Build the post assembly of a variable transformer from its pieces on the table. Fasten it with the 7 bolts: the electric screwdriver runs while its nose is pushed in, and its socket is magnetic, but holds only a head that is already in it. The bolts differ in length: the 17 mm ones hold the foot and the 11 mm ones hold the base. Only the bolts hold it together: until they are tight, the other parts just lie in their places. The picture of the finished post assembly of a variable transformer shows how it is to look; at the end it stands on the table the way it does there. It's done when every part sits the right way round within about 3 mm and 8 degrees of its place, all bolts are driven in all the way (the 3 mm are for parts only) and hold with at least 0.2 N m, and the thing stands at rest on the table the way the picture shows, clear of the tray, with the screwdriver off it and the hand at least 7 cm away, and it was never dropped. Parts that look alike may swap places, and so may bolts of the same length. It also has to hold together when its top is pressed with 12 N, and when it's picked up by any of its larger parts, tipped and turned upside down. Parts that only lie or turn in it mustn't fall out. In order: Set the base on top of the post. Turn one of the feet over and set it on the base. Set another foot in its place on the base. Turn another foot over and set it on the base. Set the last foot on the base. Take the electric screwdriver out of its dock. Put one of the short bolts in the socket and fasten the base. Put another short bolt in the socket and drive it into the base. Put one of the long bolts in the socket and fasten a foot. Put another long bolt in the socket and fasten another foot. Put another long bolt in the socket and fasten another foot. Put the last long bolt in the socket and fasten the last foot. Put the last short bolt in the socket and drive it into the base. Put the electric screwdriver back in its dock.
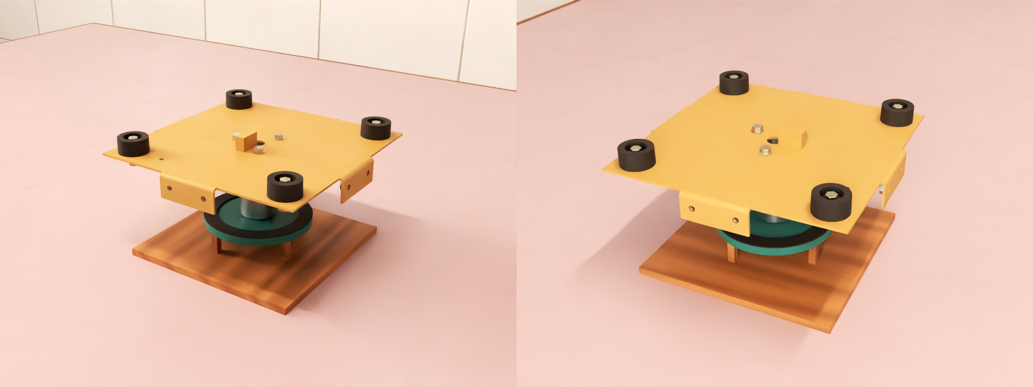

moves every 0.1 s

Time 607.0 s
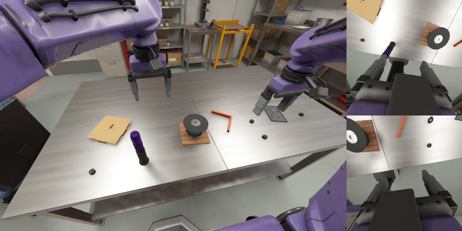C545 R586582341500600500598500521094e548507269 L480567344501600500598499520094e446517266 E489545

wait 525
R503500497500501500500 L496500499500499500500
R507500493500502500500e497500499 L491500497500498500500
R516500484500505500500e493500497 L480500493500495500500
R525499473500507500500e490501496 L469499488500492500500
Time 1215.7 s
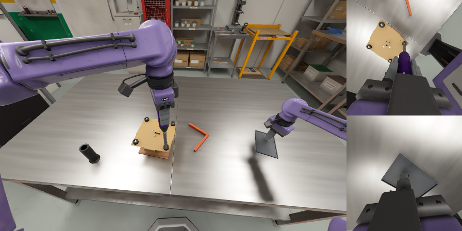C545 R624644354499600501545501411000e624566273 L490578326501600500530499404034e416529287 E497545

hold
hold
hold
hold
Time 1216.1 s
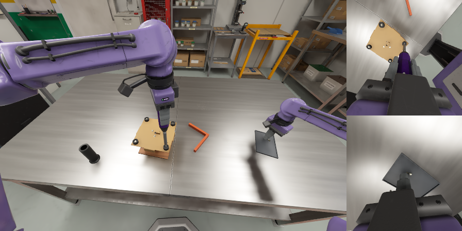C545 R623645355499600501545501411000e624565274 L490578326501600500530499404034e415529286 E497545

hold
hold
hold
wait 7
R500499500
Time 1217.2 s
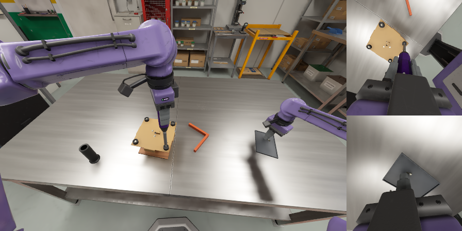C545 R623645355499600501545501411000e624565274 L490578326501600500530499404034e415529287 E497545

R500495500
R501489500500500500514
R505485500501501497509
R510485501503502493500
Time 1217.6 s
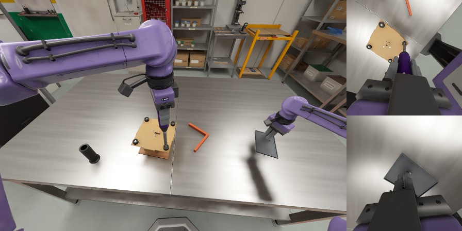C545 R624642355501600502545501411008e624565273 L490578326501600499530499404034e415529287 E497545

R513490501504502490500
R513496502504502491500
R509500502503502493500
R506501501502501496500
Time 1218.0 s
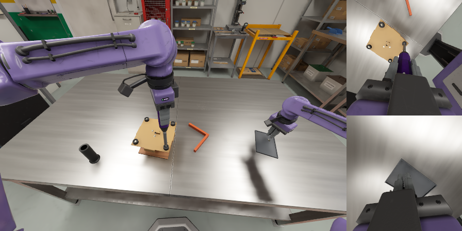C545 R627640356510599505543501410008e624564271 L490578326501600500530499404034e415529287 E497545

hold
hold
hold
hold
hold
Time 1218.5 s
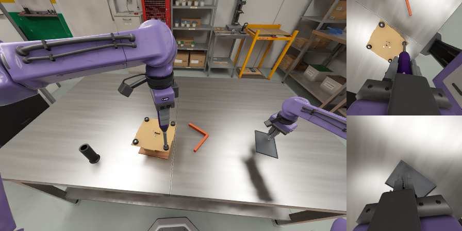C545 R628640356511599506543501410008e625564271 L490578326501600500530499404034e415529287 E497545

hold
hold
hold
hold
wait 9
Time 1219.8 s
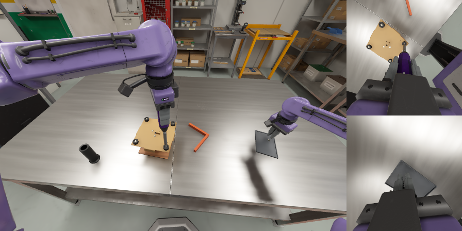C545 R628640356511599506543501410008e625564271 L490578326501600500530499404034e415529287 E497545

hold
hold
hold
hold
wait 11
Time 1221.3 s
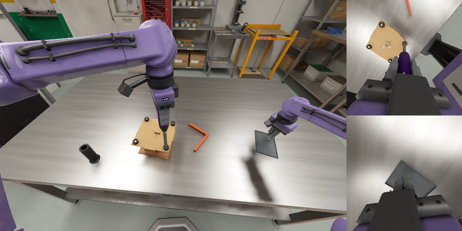C545 R628640356511599506543501410008e625564271 L490578326501600500530499404034e415529287 E497545

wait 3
R500500500500499500500
R499500500500495500500
R499500500500489501500
R499501501499479501500
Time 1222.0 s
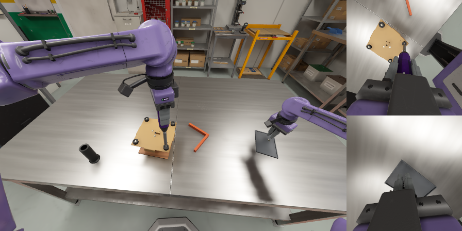C545 R628641356510599506546501411008e625565271 L490578326501600500530499404034e415529287 E497545

R499501501499468501500
R498502501499457501500
R498502501500451501500e505511492
R498502501500449501500
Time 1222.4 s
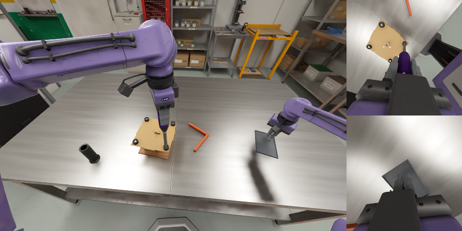C545 R627641356506599509577501436008e626566270 L490578326501600500530499404034e415529287 E497545

R499502500501451500500
R499501500501457500500
R498501500502465499500
R498500500501475499500
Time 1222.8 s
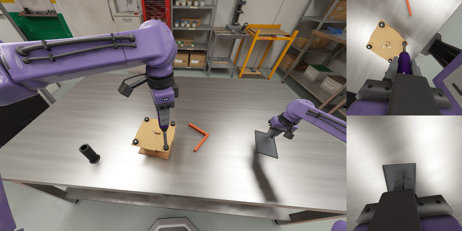C545 R627642356502599511598501478008e627569268 L490578326501600500530499404034e415529287 E497545

R499500500501483499500
R500500500501490500500
hold
hold
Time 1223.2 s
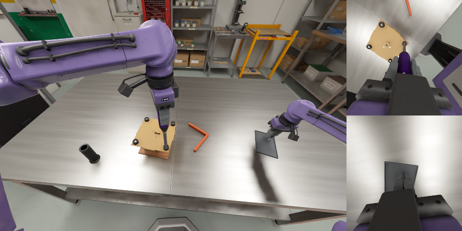C545 R627642356500599513600501493008e627569267 L490578326501600500530499404034e415529287 E497545

hold
hold
hold
hold
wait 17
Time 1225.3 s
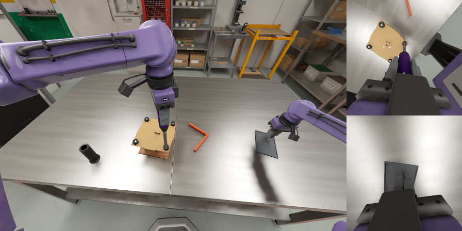C545 R627642356500599513600501494008e627570267 L490578326501600500530499404034e415529287 E497545

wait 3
R500502500
R500504500
R500507500
R500508500
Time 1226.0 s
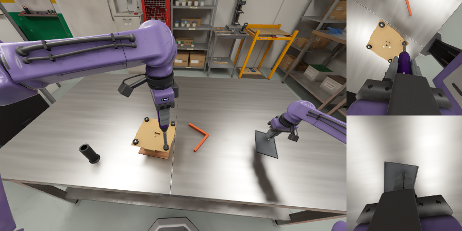C545 R627643356500599513600501494008e627570267 L490578326501600500530499404034e415529287 E497545

R500508500
R500507500
R500506500
R500505499
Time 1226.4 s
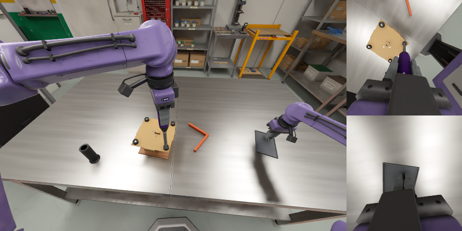C545 R627645356500599513600501494008e627570268 L490578326501600500530499404034e415529287 E497545

R500504499
R500503499
hold
hold
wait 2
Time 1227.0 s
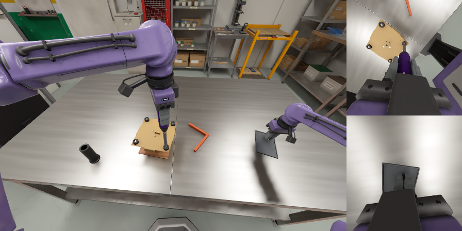C545 R627646356500599513600501494008e627570268 L490578326501600500530499404034e416529287 E497545

hold
hold
hold
hold
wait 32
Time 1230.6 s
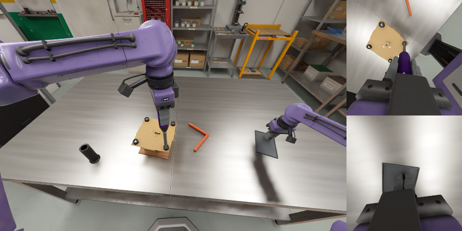C545 R627646356500599513600501494008e627570268 L490578326501600500530499404034e416529287 E497545

hold
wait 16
L500500500
L500503501
L500505501
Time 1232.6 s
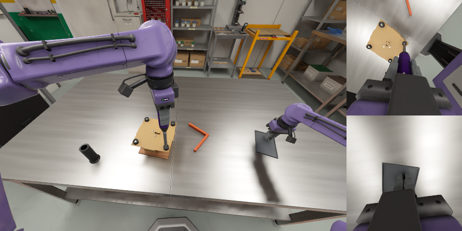C545 R627646356500599513600501494008e627570268 L490578327501600500530499404034e415529287 E497545

L500505501
L500504500
L500504500
L500503500
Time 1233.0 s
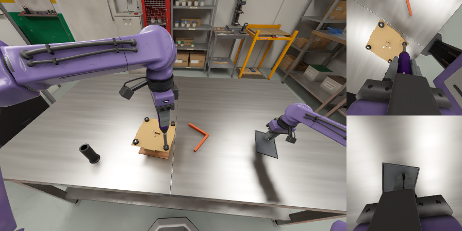C545 R627646356500599513600501494008e627570268 L490580327501600500530499404034e415529287 E497545

L500503500
L500502500
L500502499
L500501498
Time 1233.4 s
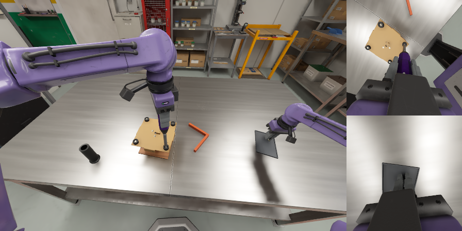C545 R627646356500599513600501494008e627570268 L490581327501600500530499404034e415530287 E497545

L500501498
L500501499
L500502500
L500502500
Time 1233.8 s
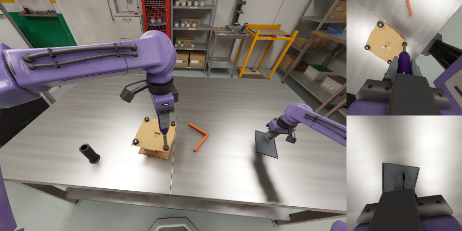C545 R627646356500599513600501494008e627570268 L490582326501600500530499404034e415530288 E497545

L500503500
L500503500
L500503500
L500503500
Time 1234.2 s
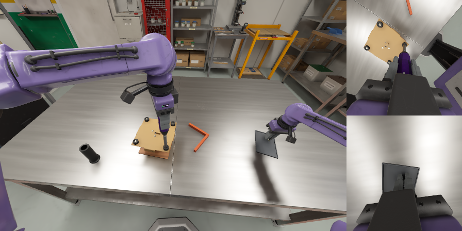C545 R627646356500599513600501494008e627570268 L490583326501600500530499404034e415530288 E497545

R500500500 L500499500
hold
hold
hold
hold
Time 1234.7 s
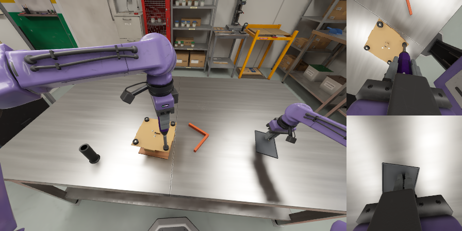C545 R627646356500599513600501494008e627570268 L490583326501600499530499404034e415530288 E497545

hold
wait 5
L500500500
L500502500
L500504500
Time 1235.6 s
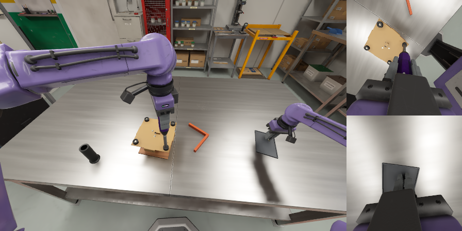C545 R627646356500599513600501494008e627570268 L490583326501600499530499404034e415530288 E497545

L500505500
L500506500
L500506500
hold
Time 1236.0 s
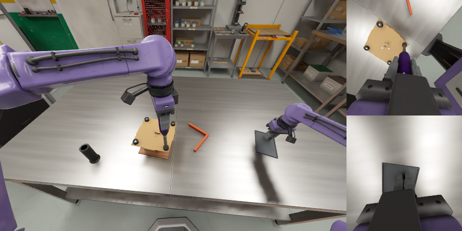C545 R627646356500599513600501494008e627570268 L490584327501600500530500404034e415530288 E497545

hold
hold
L499505501
hold
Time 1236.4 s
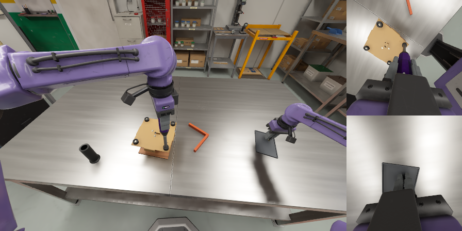C545 R627646356500599513600501494008e627570268 L490584326501600500530500404034e415530288 E497545

hold
hold
hold
hold
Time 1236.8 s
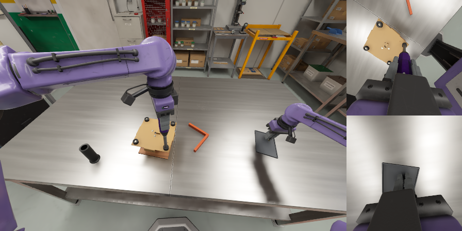C545 R627646356500599513600501494008e627570268 L490584327501600500530499404034e414530288 E497545

L500504501
hold
hold
hold
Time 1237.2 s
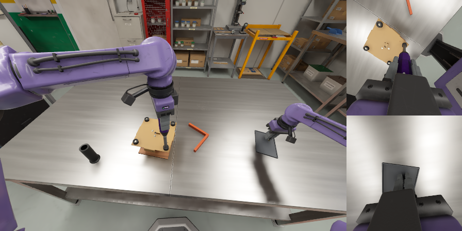C545 R627646356500599513600501494008e627570268 L490585327501600499530499404034e415530288 E497545

L500504500
hold
L499505500
hold
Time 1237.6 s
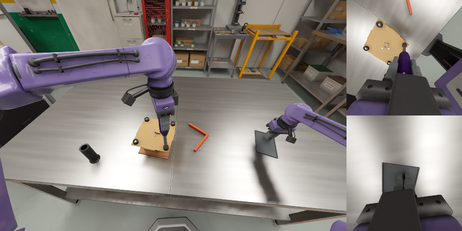C545 R627646356500599513600501494008e627570268 L490585327501600500530500404034e415530288 E497545

hold
L500505500
hold
L500505500
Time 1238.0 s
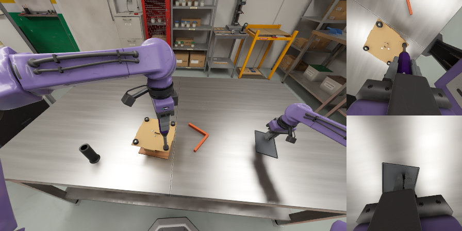C545 R627646356500599513600501494008e627570268 L490585326501600500530500404034e414531288 E497545

hold
hold
hold
L499505501
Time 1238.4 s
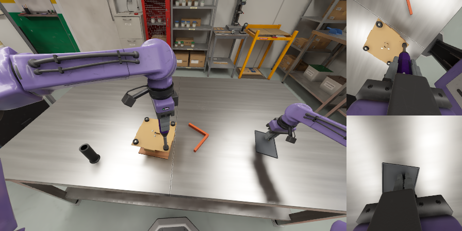C545 R627646356500599513600501494008e627570268 L490585326501600500530500404034e414531288 E497545

hold
hold
hold
L500504500
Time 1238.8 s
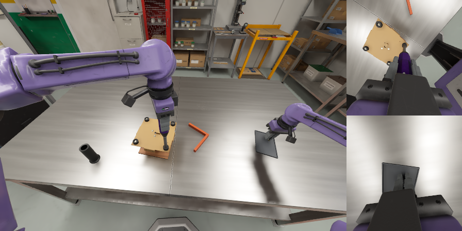C545 R627646356500599513600501494008e627570268 L490586327501600500530499404034e414531288 E497545

hold
hold
hold
hold
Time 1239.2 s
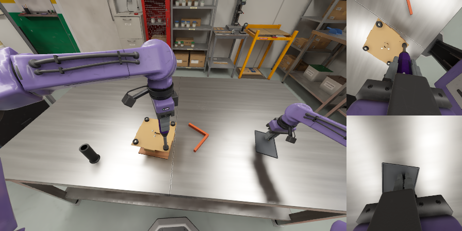C545 R627646356500599513600501494008e627570268 L490586327501600500530500405034e414531288 E497545

hold
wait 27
R500500500500500500492
hold
hold
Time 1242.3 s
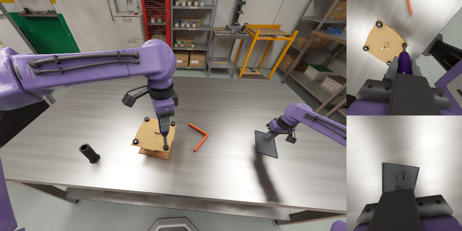C545 R627646356500599513600501494003e627570268 L490586326501600500530500404034e414531288 E497545

hold
R500497501 L499501500
R500492501 L499496500
R493485498500502502500 L500491500
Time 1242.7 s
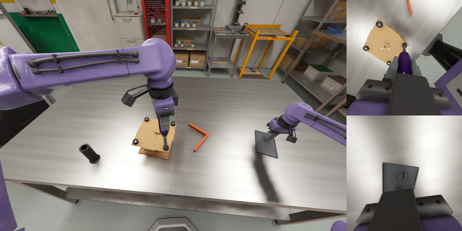C545 R627645356500599513600501494003e627570268 L490585326501600500530500404034e414530288 E497545

R481479494499506506500 L500486500
R465476488497512512500 L504479498500493500500
R450475482494517518500 L510471494501482500500e514483489
R438478477492521522500 L518469490501468500500
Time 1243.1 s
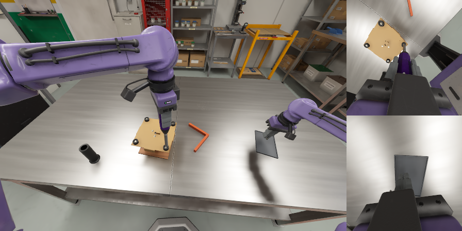C545 R616638353489599511597512481003e628570265 L492579326501600500539499408034e416528286 E497545

R431481475489523525500 L525470487500456500500
R427484474488524526500 L530473485500448500500e535470475
R425485473486524526500 L532477483500443500500
R424485472484523525500 L533482483500443500500
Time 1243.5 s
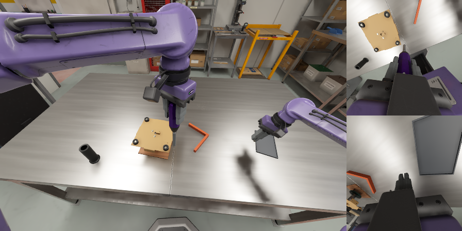C545 R594633345466594505583532455003e629571261 L500571322500600500581499441034e426519279 E497545

R424485472483523525500 L533488484501444500500
R425486472482522525500 L530494486501450500500e535485476
R425486473480521524500 L525501488501457500500
R425486474479520524500 L519505491500468499500
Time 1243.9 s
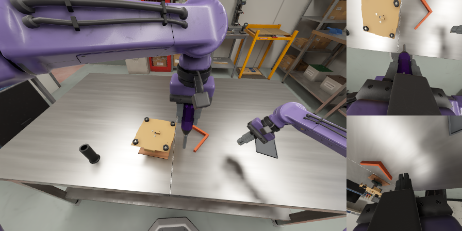C545 R572629337444583498561540431003e629573259 L509570318500600500599500490034e438513271 E497545

R426485474478519523500 L511509494500479499500
R426485474477518522500 L505508496
R427486474476517522500 L502505498500495500500
R427487475475516521500e497498511
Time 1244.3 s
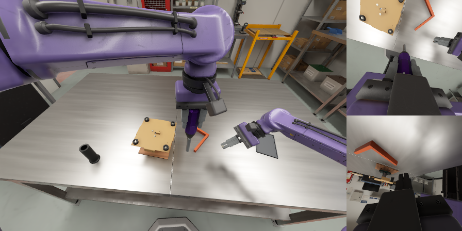C545 R549624329426567492538532413003e629572260 L511572317501600500600499503034e441512269 E497545

R427487476475515521500
R427487476475513520500
R428488476476511518500
R434490477479509515500
